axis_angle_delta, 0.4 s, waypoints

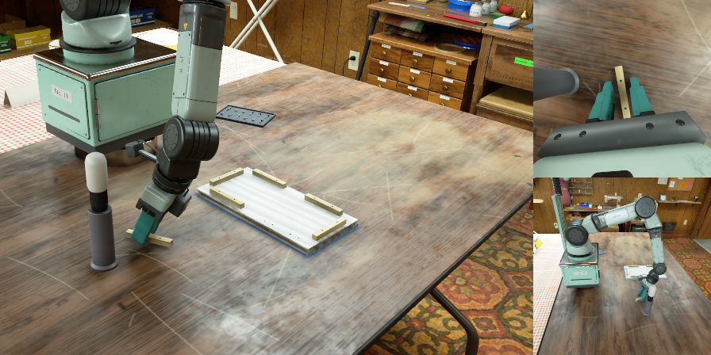R 354 -203 21, -39 -16 -91, -38 92 0, 28. Camera 1155 -823 655, -57 68 -46, 75 66 5

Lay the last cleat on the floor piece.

position: 0.0 0.0 -0.1; gripper: 0.0
